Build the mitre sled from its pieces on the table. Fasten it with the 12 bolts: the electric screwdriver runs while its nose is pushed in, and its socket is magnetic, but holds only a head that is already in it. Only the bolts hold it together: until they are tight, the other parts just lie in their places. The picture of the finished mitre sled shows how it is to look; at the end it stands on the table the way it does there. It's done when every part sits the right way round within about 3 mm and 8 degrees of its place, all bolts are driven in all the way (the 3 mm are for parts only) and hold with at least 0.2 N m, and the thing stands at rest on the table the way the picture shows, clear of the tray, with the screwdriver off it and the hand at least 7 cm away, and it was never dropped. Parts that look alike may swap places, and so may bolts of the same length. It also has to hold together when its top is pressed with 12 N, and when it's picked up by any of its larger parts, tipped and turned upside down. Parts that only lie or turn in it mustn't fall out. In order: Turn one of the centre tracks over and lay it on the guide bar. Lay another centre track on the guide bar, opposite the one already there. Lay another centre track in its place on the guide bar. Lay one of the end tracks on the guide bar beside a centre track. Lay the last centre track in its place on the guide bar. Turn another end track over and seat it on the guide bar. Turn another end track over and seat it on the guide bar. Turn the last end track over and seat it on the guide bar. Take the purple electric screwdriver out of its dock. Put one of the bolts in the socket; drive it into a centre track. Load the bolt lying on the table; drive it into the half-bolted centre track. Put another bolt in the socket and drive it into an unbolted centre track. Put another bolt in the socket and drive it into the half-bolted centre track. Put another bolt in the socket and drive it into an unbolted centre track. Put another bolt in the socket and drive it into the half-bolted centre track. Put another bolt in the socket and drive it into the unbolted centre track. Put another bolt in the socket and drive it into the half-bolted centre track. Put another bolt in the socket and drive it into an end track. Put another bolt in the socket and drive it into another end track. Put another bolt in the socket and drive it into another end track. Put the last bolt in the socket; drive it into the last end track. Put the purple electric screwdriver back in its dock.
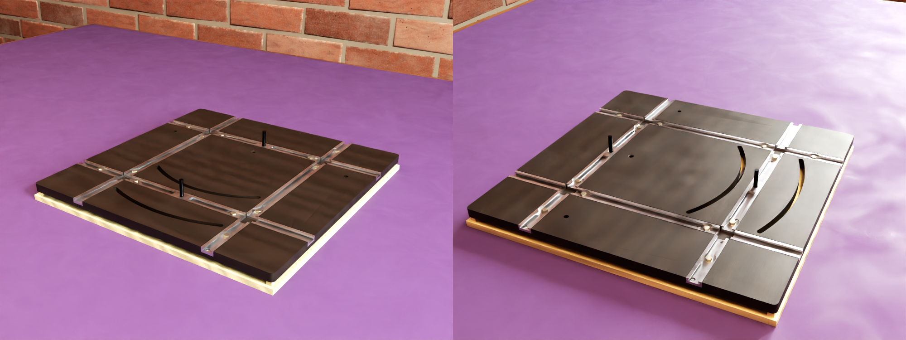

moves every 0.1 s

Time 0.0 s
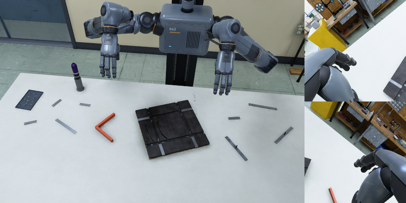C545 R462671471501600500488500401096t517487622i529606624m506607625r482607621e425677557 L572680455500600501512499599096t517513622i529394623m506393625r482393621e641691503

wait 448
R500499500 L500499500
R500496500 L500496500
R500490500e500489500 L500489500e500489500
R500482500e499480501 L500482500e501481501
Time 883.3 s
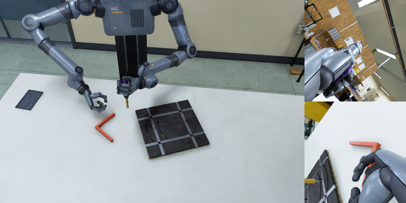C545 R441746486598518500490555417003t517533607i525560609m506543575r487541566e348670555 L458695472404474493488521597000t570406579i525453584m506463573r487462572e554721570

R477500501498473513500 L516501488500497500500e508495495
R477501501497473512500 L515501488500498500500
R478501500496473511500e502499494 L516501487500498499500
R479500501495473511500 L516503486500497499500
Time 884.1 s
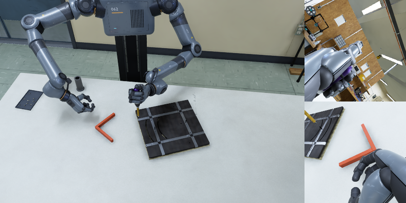C545 R420748489555555563545545423003t517533607i525560609m506543575r487541566e350668549 L472698459405474485479521596000t570406579i525453584m506463573r487462572e561716564

R481500503490473507500 L515503486500497500500
R481501504490474506500 L516504487
R481500504490474505500e504498492 L516504488500498499500
R480501504489473504500 L516503487500497499500
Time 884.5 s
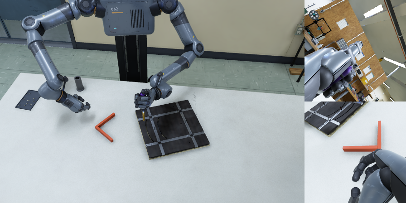C545 R411749491527567569566539436003t517533607i525560609m506543575r487541566e351668547 L479700453405474482476521595000t570406579i525453584m506463573r487462572e563713561

R480501504488473503500 L515504486500497500500
R479500505488474501500 L515504486500497500500
R479500505488473500500 L515503487500497500500
R478501505489473499500 L515504487500497499500
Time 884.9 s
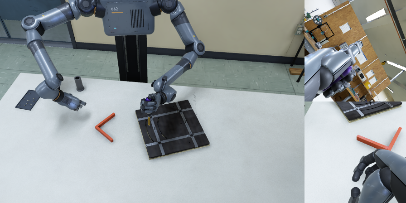C545 R401750493499580560587530462003t517533607i525560609m506543575r487541566e351668547 L486702447406474478472521594000t570406579i525453584m506463573r487462572e564711559

R478501505490474498500 L515504487500497499500
R474501506490473497500 L515504488
R470502508491472496500e497494503 L515504489500498500500
R464503509493472496500 L515504488500497500500
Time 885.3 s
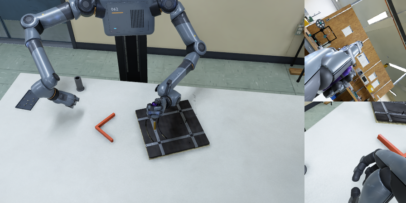C545 R388751495481588543597523497003t517533607i525560609m506543575r487541566e350666548 L492704441407474475469521593000t570406579i525453584m506463573r487462572e565709556

R460504509495472496500 L514506487500497499500
R457505510496472496500 L511506489500498499500
R455505509496472496500 L510508491501498500500
R455504509497472496500 L510508492500498500500
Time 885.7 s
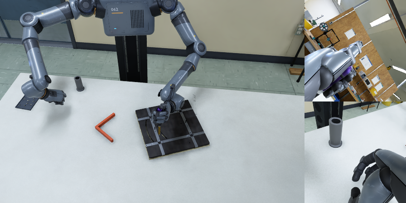C545 R368754499472592527592517536003t517533607i525560609m506543575r487541566e349665551 L498708436408474472466520592000t570406579i525453584m506463573r487462572e564708553

R456503510497471495500 L509507492500498499500
R454503509498471495500 L507508493
R453503509499472495500 L505508496500499500500
R454505509499472495500e499496503 L505506496500499500500
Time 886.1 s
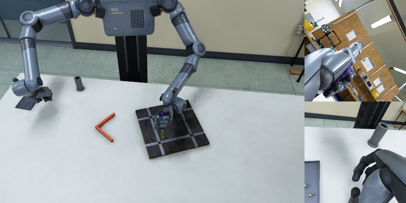C545 R348755503472595511569512571003t517533607i525560609m506543575r487541566e348665553 L501711434408474470464520591000t570406579i525453584m506463573r487462572e563707551

R456506509499473495500 L504506497
R463508507500477496500 L503506498
R471511506500481497500 L502507498
R481512503500487498500 L501504498
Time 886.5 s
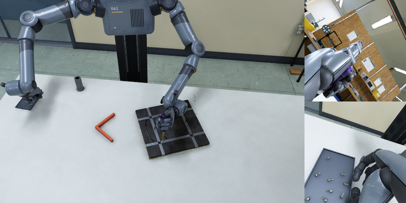C545 R332759506476597502543509590003t517533607i525560609m506543575r487541566e347665554 L502714432408474470464520591000t570406579i525453584m506463573r487462572e561706549

R489511502500492499500 L500504500
R495509501500496500500 L500503501
R499506500 L500502500
R501503500 L500501500
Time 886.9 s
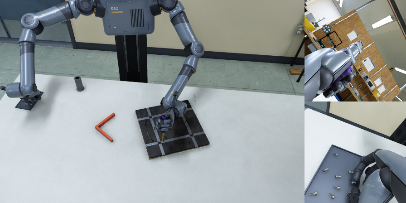C545 R331763506476597501539508592003t517533607i525560609m506543575r487541566e348668553 L502716432408474470464520591000t570406579i525453584m506463573r487462572e561706548

hold
hold
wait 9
L500500501
L500500501500499499500
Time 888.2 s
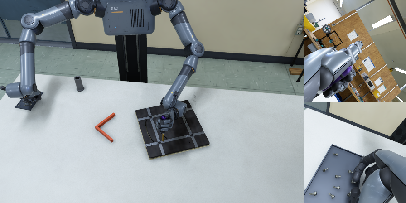C545 R331763506476597501539508592003t517533607i525560609m506543575r487541566e348668553 L502716432408474469464520591000t570406579i525453584m506463573r487462572e561706548

L500500501
L500500501
L499502501
L499504501
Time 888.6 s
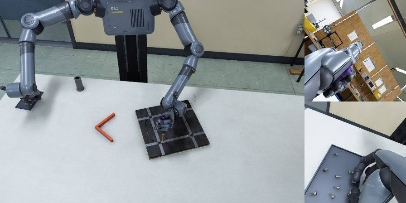C545 R331763506476597501539508592003t517533607i525560609m506543575r487541566e348668553 L502717433409474469463521591000t570406579i525453584m506463573r487462572e560706549

L500504501
L500504500
L500503500
L500502500
